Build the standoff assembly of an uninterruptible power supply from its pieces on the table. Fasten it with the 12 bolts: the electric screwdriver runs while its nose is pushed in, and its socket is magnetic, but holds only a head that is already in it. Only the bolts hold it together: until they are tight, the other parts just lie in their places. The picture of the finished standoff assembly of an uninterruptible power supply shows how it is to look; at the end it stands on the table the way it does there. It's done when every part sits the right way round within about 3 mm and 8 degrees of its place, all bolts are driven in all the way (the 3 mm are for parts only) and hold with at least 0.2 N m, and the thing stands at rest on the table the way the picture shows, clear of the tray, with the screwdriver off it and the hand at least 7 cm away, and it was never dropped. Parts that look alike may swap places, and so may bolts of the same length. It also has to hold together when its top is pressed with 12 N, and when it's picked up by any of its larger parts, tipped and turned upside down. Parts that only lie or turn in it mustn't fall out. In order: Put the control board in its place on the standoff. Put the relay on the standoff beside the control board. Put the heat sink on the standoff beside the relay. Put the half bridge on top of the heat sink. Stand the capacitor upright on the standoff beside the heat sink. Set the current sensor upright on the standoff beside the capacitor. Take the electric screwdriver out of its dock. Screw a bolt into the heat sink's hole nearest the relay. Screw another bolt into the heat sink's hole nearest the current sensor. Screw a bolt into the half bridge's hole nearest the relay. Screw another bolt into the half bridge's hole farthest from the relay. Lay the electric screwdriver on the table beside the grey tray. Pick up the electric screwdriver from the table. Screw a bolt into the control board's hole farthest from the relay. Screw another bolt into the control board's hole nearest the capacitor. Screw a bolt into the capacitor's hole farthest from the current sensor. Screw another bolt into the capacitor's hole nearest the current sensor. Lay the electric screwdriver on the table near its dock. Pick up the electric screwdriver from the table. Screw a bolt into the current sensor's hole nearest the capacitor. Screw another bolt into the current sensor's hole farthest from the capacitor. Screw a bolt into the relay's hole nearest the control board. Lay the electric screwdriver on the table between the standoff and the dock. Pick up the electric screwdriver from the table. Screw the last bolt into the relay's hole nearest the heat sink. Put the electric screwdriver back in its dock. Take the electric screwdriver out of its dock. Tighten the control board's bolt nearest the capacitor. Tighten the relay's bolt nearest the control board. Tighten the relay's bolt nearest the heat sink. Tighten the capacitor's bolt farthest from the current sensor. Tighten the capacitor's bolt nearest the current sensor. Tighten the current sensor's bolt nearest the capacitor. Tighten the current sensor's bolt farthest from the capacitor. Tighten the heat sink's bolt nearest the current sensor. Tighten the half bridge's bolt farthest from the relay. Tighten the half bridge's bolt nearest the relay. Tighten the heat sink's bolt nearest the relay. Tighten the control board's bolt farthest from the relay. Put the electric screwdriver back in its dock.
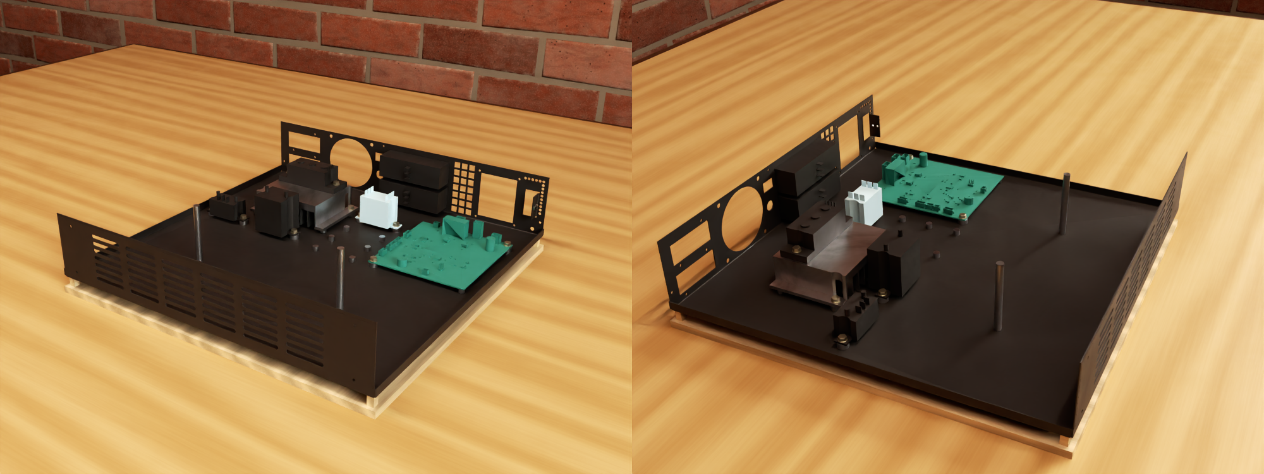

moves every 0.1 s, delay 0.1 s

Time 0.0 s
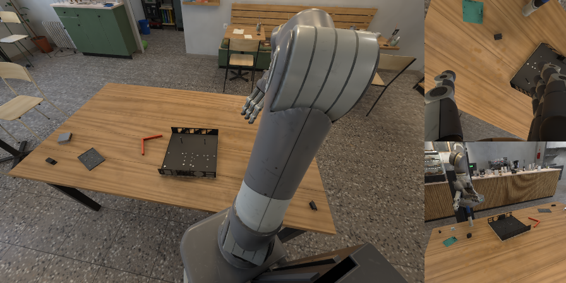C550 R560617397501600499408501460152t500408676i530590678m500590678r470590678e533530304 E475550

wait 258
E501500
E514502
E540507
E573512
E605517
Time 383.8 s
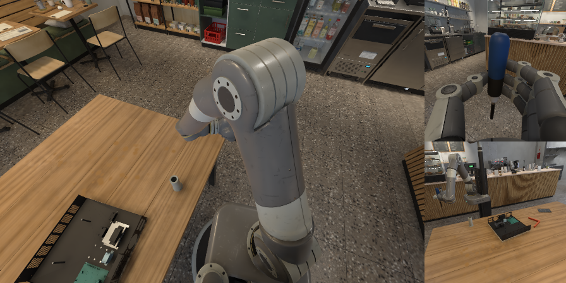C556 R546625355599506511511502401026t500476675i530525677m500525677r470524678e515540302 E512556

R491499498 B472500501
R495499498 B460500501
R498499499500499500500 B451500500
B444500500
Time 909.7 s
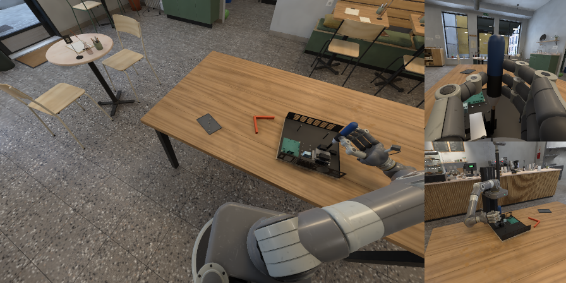C556 R658658363427481566566503575025t500474676i530522677m500523677r470523678e637610283 E512556

hold
Ri500489496
hold
hold
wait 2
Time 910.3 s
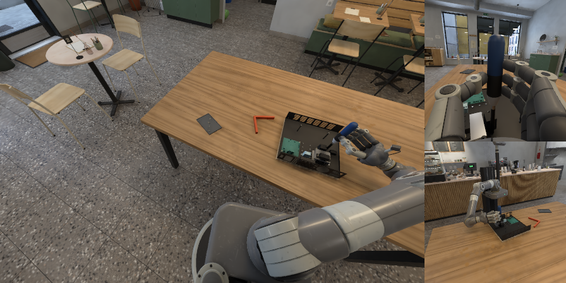C556 R658658363427481566566503575025t500474676i530522677m500523677r470523678e637610283 E512556

hold
hold
hold
hold
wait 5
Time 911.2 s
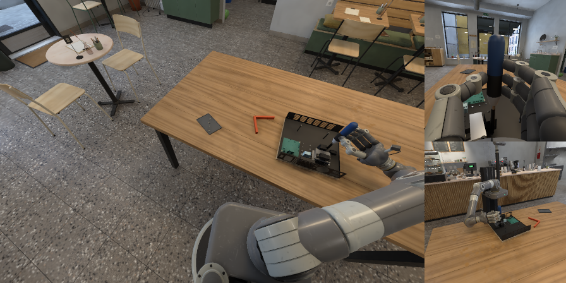C556 R658658363427481566566503575025t500474676i530522677m500523677r470523678e637610283 E512556

hold
hold
hold
hold
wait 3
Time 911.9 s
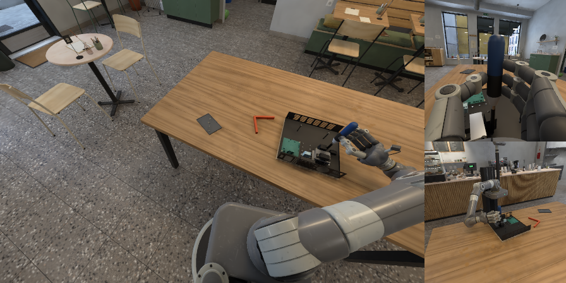C556 R658658363427481566566503575025t500474676i530522677m500523677r470523678e637610283 E512556

hold
hold
hold
hold
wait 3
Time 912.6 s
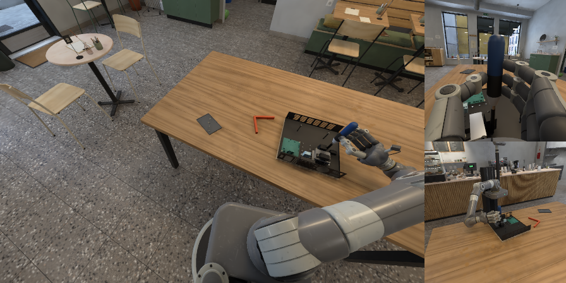C556 R658658363427481566566503575025t500474676i530522677m500523677r470523678e637610283 E512556

hold
hold
hold
hold
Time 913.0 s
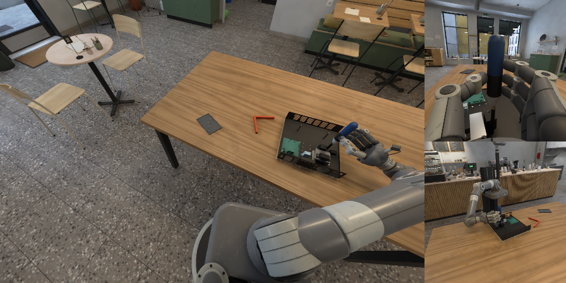C556 R658658363427481566566503575025t500474676i530522677m500523677r470523678e637610283 E512556

hold
hold
hold
hold
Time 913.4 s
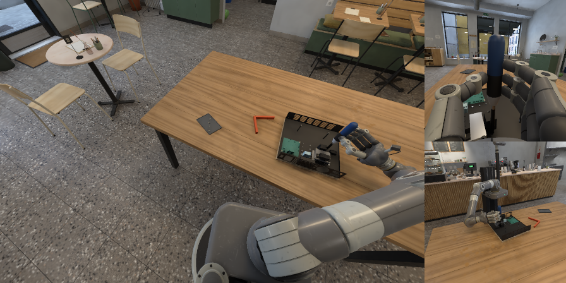C556 R658658363427481566566503575025t500474676i530522677m500523677r470523678e637610283 E512556

hold
hold
hold
R500500500
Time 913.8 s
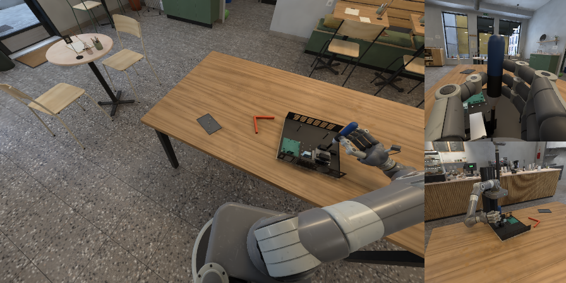C556 R658658363427481566566503575025t500474676i530522677m500523677r470523678e637610283 E512556

R500499500
R500497500
R500494500
R500489500
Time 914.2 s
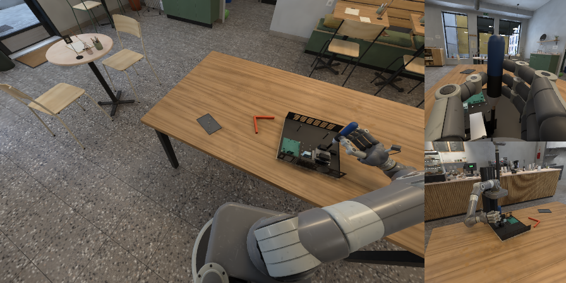C556 R657658363427482565566503575025t500474676i530522677m500523677r470523678e637609283 E512556

R500482500
R501477500
R501472500
R501467500e497478493
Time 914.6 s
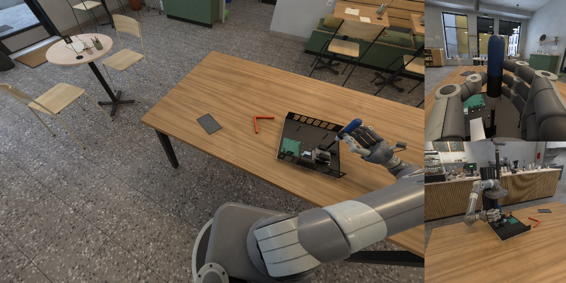C556 R658651363427481566566503575025t500474676i530522677m500523677r470523678e637604282 E512556

R501463500
R501463500499500499500
R503471497497500498500
R507481493493499496500
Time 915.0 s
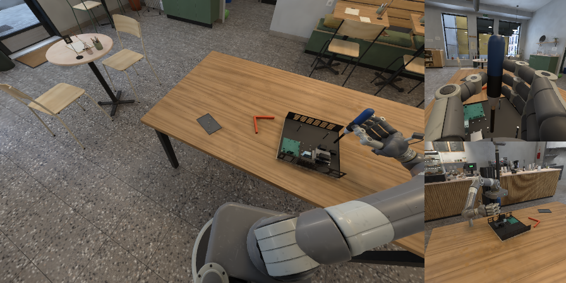C556 R659634363427483566567503575025t500474676i530522677m500523677r470523678e634591280 E512556

R514497488487500492500
R518511485483501489500
R521522482478501486500
R525530479475502484500
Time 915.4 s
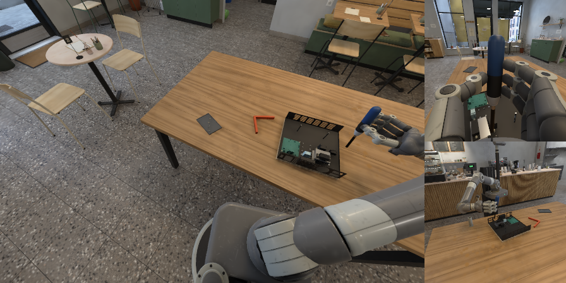C556 R664634358426503567567509573025t500474676i530522677m500523677r470523678e632586280 E512556

R526532478474504483500
R525533478474505483500
R525533479475506482500
R525534480475507481500
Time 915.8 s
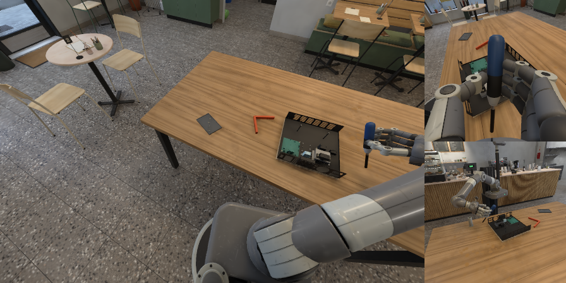C556 R675649349435545561574519564025t500474676i530522677m500523677r470523678e629582284 E512556

R524535480475508481500
R524534480476509480500
R525534479477510479500e476484530
R524534480478510479500
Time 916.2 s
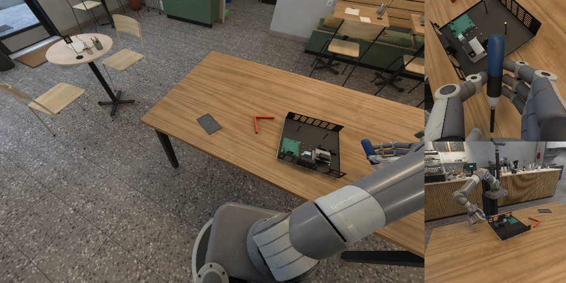C556 R686665339459580544586518548025t500474676i530522677m500523677r470523678e623576293 E512556

R520534483481509481500
R516532487484507484500
R511528490489505488500
R506524494494504492500
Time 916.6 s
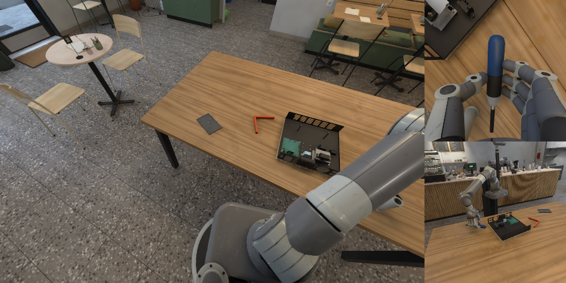C556 R696680332487597522595505532025t500474676i530521677m500523677r470523678e615574305 E512556

R503519495497502496500
R500514498
R500509500
R500505500
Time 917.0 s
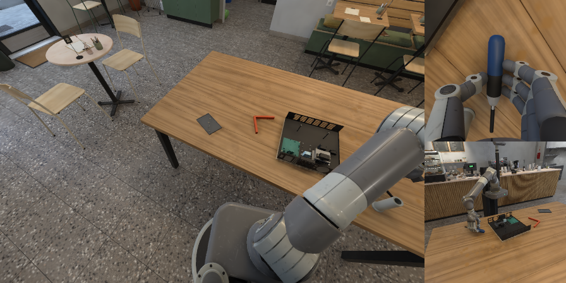C556 R698689330494598517596501529025t500474676i530521677m500523677r470523678e614577308 E512556

R500503500
R499502500
hold
hold
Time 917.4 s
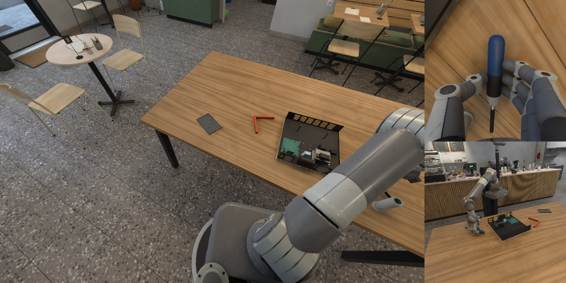C556 R698691330494598517596501529025t500474676i530521677m500523677r470523678e614578308 E512556

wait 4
R500500500t500521492i500490497m500488496r500488496
Rt500510497i500495499m500494498r500494498
Rt500499500i500501500m500501500r500501500
R500499500499500499500t500498500i500502500m500502500r500502500
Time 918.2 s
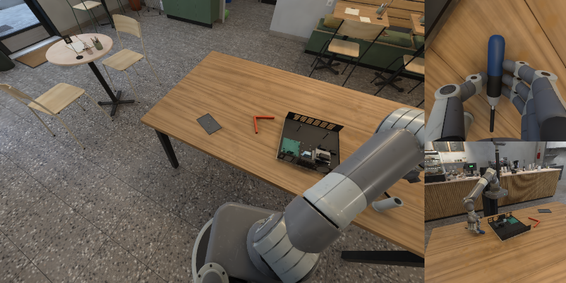C556 R698691330494598517596500529026t500474676i530522677m500523677r470523678e615578309 E512556

Rt500501500i500500499m500499500r500499500
R499501500495500498500t500500499i500501500m500501500r500501500
R499502501489500496500t500497500i500503500m500503500r500503500
R499503502487500495500t500491500i500511501m500510500r500510500
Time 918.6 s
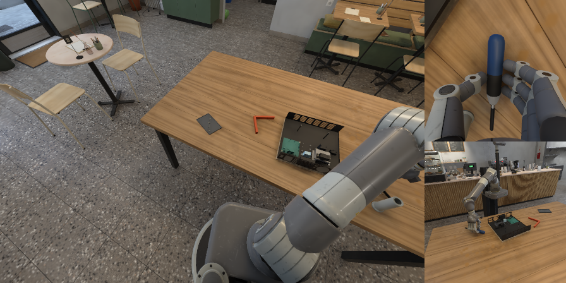C556 R698691330496599514596500529029t500472676i530523677m500524678r470525678e613578310 E512556

R500503502489500495500t500490500i500512501m500510500
R500501500493500497500t500491500i500508501m500507501r500506500
Rt500497500i500503500m500502500
Rt500501500
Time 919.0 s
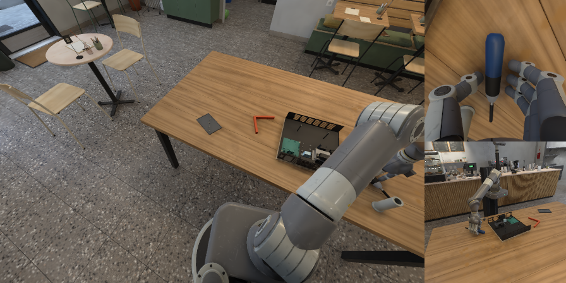C556 R698692330502600498596498529047t500463676i530534678m500533678r470533678e608581318 E512556

R500500500
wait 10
Rt500502500i500498500m500498500r500498500
R499502500t500504499i500499500m500499500
R498504499t500509498i500496499m500496499r500495499
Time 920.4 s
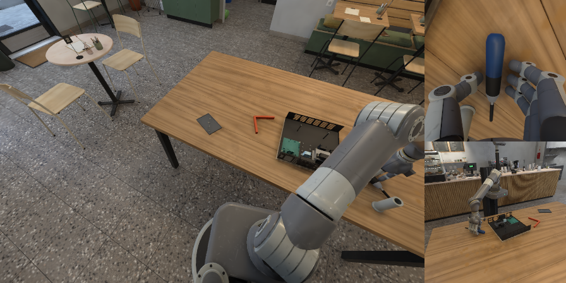C556 R698692330502600498596498529046t500464676i530534678m500533678r470533678e608581318 E512556

Rt500514496i500493499m500493499r500492498
Rt500499501i500499501m500500501r500500499
Ri500501501m500502501r500502501
Rt500492502r500504501
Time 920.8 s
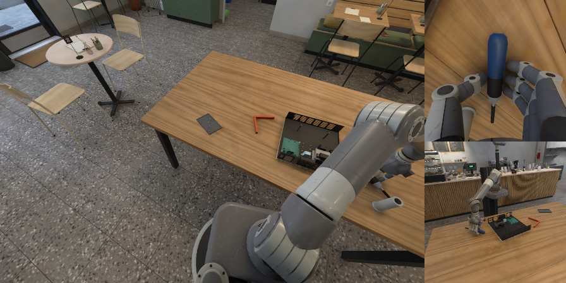C556 R697693330502600498596498529034t500471674i530529678m500529678r470528677e608581318 E512556

Ri500503500
R500501500t500504500i500495500m500495500r500495500
Rt500504500i500495500r500495500
hold
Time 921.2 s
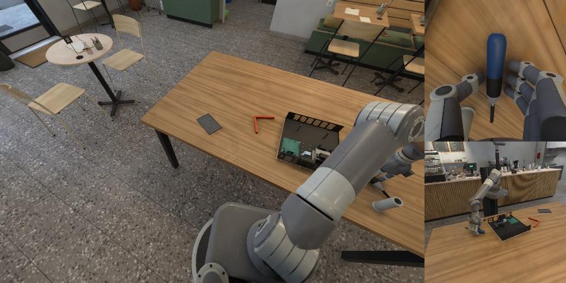C556 R697693330502600498596498529041t500467676i530531678m500531678r470530678e608581318 E512556

Rt500505500i500495500m500495500r500495500
Ri500495500m500495500r500495500
Rt500505500i500495500m500495500
Rt500501500i500499500m500499500r500499500
Rt500509497i500496498m500496498r500496498
Rt500518493i500491497m500491497r500491497
Rt500526489i500487495m500487495r500487495
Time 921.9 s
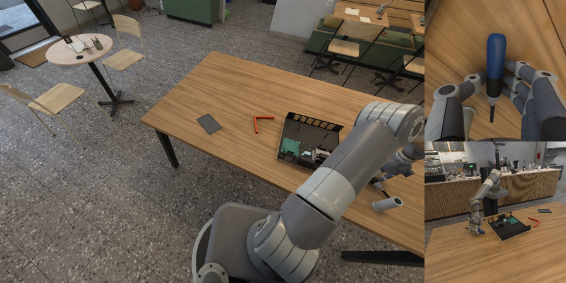C556 R697693330502600498596499529028t500472676i530524678m500523678r470523678e608581318 E512556

Rt500525490
Ri500487496m500487496r500487496
hold
hold
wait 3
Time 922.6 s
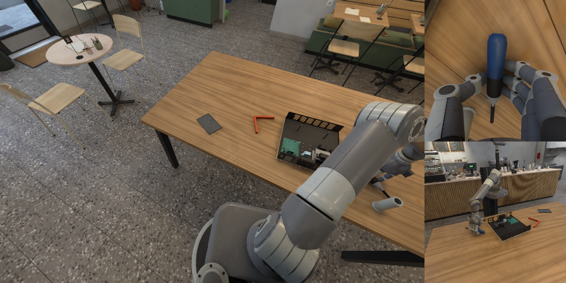C556 R697693330502600498596498529026t500474675i530523678m500523678r470523678e608581318 E512556

hold
hold
hold
hold
hold
hold
hold
hold
hold
Rt500523491
hold
hold
hold
hold
hold
hold
hold
hold
hold
Rm500486495
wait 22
Rr500486495
hold
hold
hold
hold
hold
hold
hold
hold
hold
hold
hold
hold
hold
hold
hold
hold
hold
hold
Rt500523492
hold
hold
hold
hold
hold
hold
hold
hold
hold
hold
hold
R500499500
R500495500
R500489500
R499481500t500523491
